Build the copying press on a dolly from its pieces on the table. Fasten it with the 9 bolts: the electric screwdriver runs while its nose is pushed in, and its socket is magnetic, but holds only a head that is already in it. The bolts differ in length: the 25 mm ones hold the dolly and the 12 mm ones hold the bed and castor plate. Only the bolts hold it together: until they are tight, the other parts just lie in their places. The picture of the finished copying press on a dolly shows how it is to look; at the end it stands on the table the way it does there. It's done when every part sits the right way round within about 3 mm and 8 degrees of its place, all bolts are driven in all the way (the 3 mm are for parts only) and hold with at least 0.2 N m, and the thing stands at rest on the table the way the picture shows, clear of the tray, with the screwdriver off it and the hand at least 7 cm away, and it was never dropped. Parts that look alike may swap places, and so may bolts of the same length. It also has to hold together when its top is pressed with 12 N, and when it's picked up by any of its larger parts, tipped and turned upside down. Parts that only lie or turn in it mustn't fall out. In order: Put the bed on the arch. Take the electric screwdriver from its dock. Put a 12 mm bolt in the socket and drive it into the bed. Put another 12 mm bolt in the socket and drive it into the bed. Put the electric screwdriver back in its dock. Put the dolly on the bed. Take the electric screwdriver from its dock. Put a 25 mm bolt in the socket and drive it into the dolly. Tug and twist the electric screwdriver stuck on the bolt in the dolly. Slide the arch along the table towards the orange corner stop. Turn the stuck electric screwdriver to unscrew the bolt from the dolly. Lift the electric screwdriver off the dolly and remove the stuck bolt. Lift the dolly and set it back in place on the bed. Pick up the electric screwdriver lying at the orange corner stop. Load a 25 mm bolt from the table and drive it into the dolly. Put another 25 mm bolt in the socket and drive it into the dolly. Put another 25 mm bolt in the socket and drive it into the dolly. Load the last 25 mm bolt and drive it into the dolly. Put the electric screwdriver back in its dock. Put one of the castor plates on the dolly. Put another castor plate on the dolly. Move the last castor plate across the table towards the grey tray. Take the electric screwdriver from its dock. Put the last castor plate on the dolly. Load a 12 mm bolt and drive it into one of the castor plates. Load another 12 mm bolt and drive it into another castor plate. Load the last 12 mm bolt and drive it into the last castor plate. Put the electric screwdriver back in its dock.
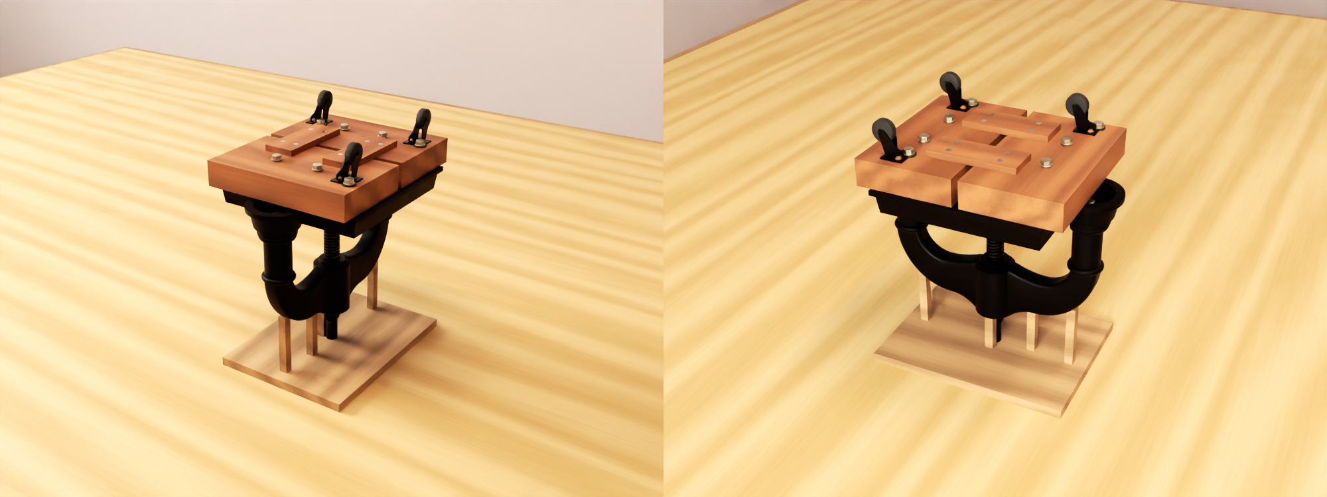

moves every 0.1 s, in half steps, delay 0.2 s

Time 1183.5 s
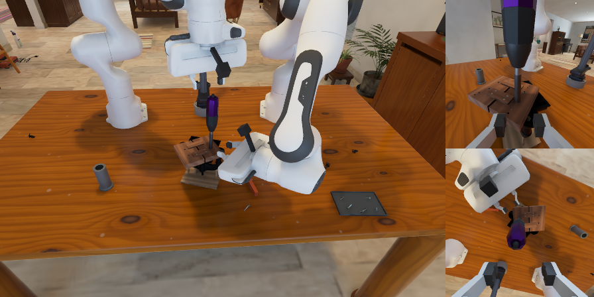C539 R492573411501600499409500459055e406500493 L502621405417507556556496583034e569530454

hold
hold
hold
hold
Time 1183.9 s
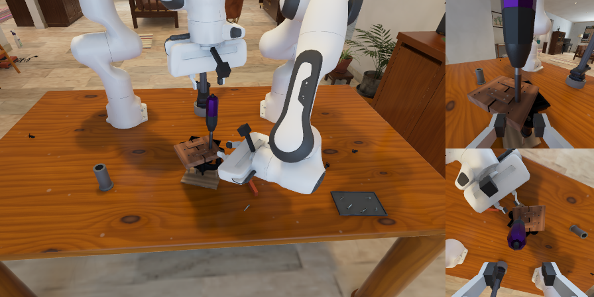C539 R492573411501600499409500459055e406500493 L502621405417507556556496583034e569530454

hold
hold
hold
hold
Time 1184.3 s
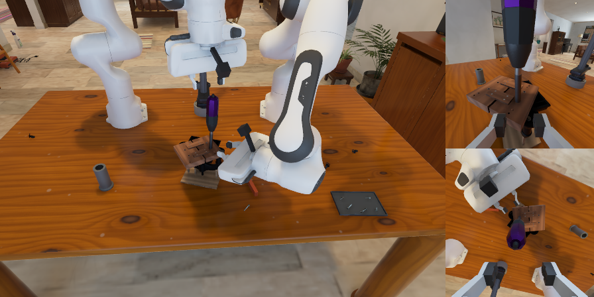C539 R492573411501600499409500459055e406500493 L502621405417507556556496583034e569530454

hold
hold
hold
hold
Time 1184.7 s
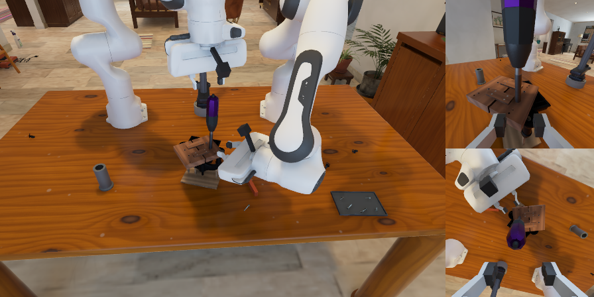C539 R492573411501600499409500459055e406500493 L502621405417507556556496583034e569530454

hold
hold
hold
hold
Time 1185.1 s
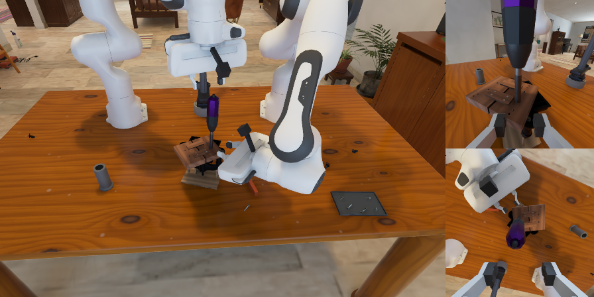C539 R492573411501600499409500459055e406500493 L502621405417507556556496583034e569530454

hold
hold
hold
hold
